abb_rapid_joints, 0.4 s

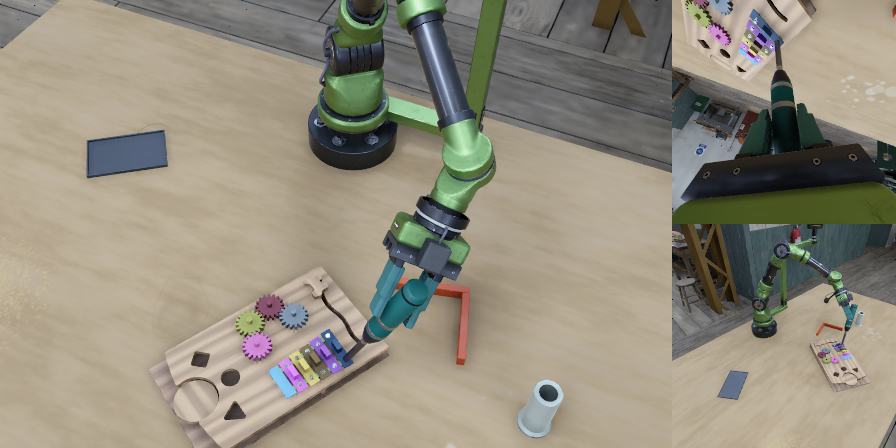R joints -39 22 6 103 -70 53 42, 441 252 182, 66 -15 -74, -27 87 -41, 37. Camera 936 397 993, -57 -26 -78, -42 91 0
MoveAbsJ [-38.8,21.6,5.8,102.5,-70.4,52.7,42.1], vmax, fine, tool0;
g_MoveTo 36.5;

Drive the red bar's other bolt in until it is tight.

MoveAbsJ [-37.4,19.6,6.5,102.2,-67.7,52.9,38.9], vmax, fine, tool0;
g_MoveTo 0.2;
